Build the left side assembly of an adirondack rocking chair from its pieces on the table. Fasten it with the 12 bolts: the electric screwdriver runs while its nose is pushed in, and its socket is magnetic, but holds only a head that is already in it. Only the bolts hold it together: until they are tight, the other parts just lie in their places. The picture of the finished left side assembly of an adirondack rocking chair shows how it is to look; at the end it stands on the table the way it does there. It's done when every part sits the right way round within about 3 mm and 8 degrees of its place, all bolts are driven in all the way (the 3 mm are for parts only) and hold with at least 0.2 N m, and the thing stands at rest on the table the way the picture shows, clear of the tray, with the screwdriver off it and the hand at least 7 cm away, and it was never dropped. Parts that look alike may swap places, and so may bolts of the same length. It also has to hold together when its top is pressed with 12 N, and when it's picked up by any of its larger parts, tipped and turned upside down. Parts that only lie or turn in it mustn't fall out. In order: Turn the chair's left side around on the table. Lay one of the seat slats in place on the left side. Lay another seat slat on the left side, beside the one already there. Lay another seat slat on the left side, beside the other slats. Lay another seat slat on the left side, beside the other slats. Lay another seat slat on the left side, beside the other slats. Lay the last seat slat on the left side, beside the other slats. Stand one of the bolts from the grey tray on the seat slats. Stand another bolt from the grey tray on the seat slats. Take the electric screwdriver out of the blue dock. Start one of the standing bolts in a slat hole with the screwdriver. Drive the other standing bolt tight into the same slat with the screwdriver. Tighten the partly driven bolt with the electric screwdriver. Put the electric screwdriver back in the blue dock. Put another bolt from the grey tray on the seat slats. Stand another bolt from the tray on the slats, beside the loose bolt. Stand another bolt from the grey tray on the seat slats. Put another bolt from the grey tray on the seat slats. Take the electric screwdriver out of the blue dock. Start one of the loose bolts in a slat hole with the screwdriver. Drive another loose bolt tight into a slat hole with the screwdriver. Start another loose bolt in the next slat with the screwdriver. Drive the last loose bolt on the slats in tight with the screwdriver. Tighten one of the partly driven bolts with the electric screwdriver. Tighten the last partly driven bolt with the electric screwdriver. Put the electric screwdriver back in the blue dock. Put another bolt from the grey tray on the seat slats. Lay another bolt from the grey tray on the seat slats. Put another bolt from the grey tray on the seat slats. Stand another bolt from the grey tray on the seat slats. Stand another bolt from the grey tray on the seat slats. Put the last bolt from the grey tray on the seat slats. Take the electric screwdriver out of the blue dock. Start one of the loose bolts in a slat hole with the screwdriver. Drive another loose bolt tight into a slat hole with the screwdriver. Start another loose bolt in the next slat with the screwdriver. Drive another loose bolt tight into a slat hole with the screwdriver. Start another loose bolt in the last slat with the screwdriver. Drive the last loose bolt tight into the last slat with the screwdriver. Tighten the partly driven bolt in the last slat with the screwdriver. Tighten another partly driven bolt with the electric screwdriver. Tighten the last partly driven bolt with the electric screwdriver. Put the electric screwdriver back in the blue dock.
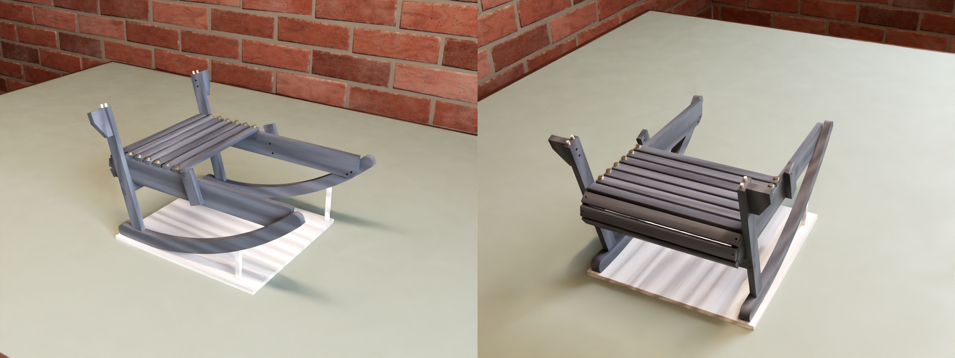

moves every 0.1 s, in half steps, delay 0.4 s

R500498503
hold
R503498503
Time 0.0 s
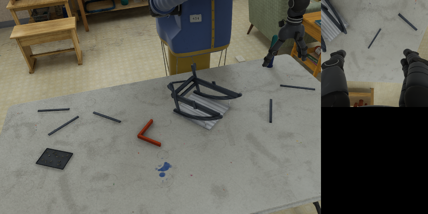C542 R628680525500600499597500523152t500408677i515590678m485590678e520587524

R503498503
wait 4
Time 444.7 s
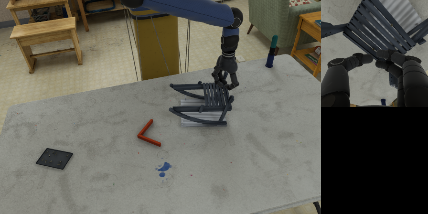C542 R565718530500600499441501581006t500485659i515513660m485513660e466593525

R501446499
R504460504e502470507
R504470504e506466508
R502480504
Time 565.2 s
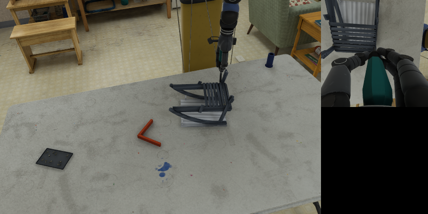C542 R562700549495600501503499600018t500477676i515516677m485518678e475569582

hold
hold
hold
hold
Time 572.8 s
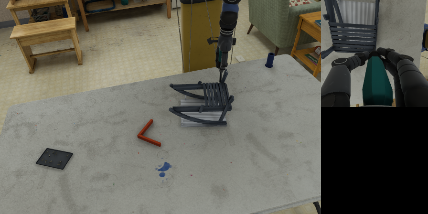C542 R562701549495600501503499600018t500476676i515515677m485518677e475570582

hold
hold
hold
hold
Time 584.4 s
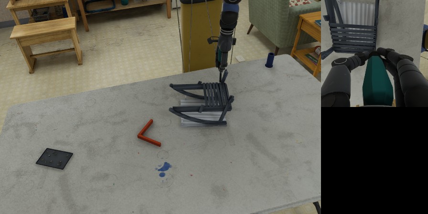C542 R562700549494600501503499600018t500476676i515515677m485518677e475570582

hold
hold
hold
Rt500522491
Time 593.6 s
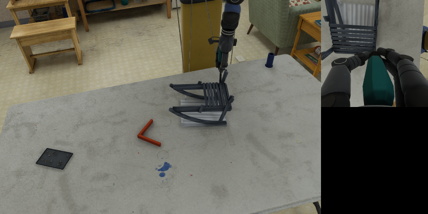C542 R562701549491600501503499600018t500476676i515515677m485518677e478570581

hold
R500496503
hold
R503500503
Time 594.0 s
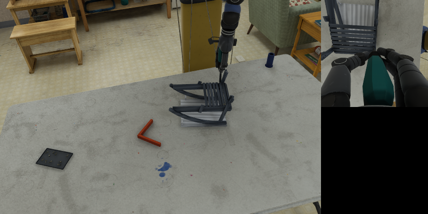C542 R562701549491600501503499600018t500476676i515516677m485518677e478570581

R503502503
hold
hold
hold
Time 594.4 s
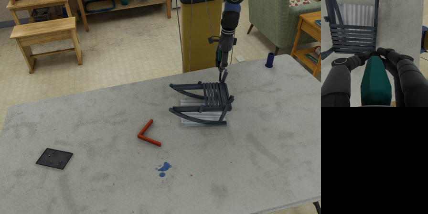C542 R562700549491600501503499600018t500476676i515516677m485518677e477569581

hold
hold
hold
hold
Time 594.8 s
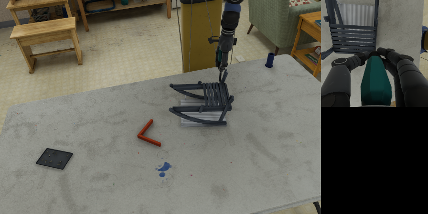C542 R562700549491600501503499600018t500476676i515516677m485518677e478569581

hold
hold
hold
hold
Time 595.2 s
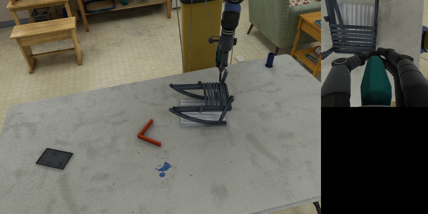C542 R562700549491600501503499600018t500476676i515516677m485518677e478569581

hold
hold
hold
hold
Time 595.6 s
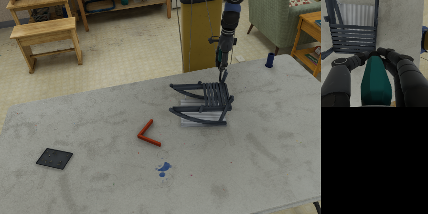C542 R562700549491600501503499600018t500476676i515516677m485518677e478569581

hold
hold
hold
hold
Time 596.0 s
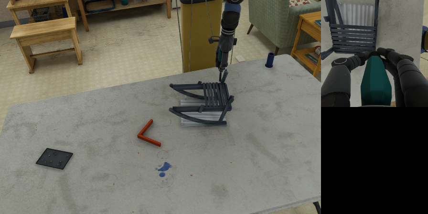C542 R562700549491600501503499600018t500476676i515516677m485518677e477569581

hold
hold
hold
hold
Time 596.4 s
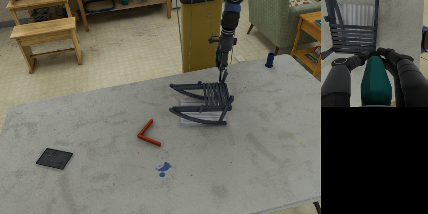C542 R562700549491600501503499600018t500476676i515516677m485518677e477569581

hold
hold
hold
hold
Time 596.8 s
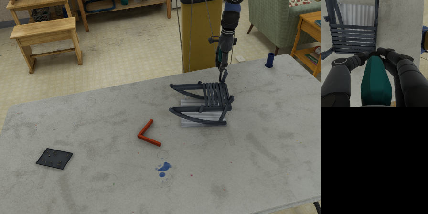C542 R562700549491600501503499600018t500476676i515516677m485518677e477569581

hold
hold
hold
hold
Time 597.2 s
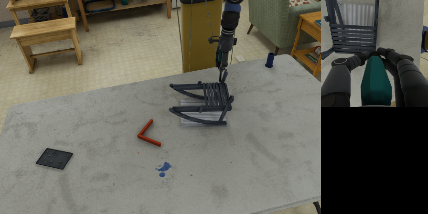C542 R562700549491600501503499600018t500476676i515516677m485518677e477569581

hold
hold
hold
hold
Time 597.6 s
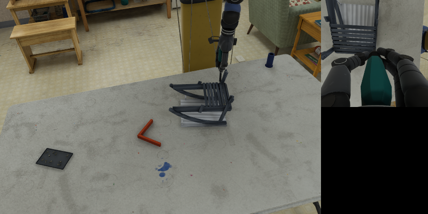C542 R562700549491600501503499600018t500476676i515515677m485518677e477569581

hold
hold
hold
hold
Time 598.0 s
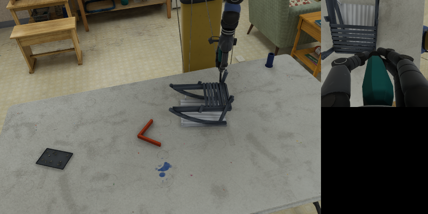C542 R562701549492600501503499600018t500476676i515516677m485518677e477569581

hold
hold
hold
hold
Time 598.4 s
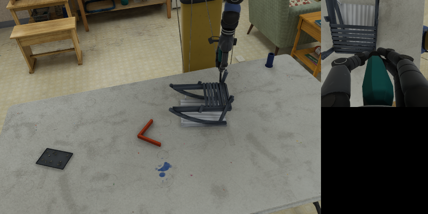C542 R562701549491600501503499600018t500476676i515516677m485518677e477569581

hold
hold
hold
hold
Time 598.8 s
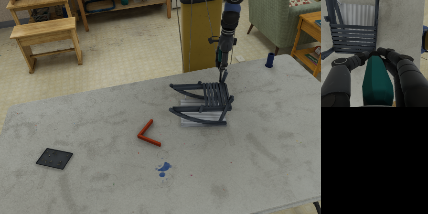C542 R562701549491600501503499600018t500476676i515516677m485518677e477569581

hold
hold
hold
hold
